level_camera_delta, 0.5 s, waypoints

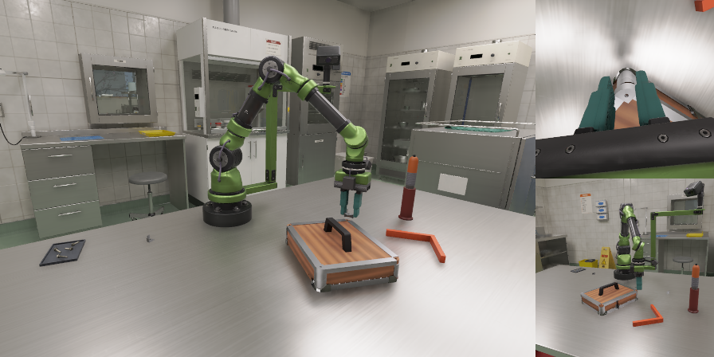R 253 309 820, 0 100 0, 85 0 -53, 27. Camera 386, 0 25 97, 100 -1 0

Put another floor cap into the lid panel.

R498509497500500500497
